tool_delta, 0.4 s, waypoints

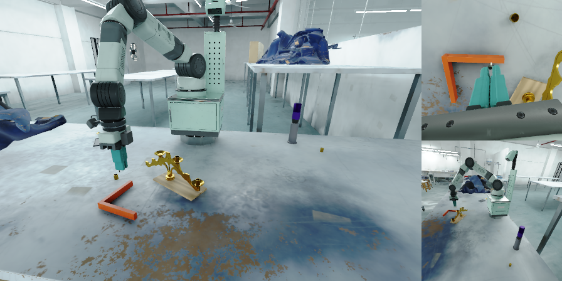R -287 310 578, 0 100 0, 16 0 99, 6. Camera 401, 0 36 93, 100 0 0

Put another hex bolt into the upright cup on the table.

R542543514500500522501
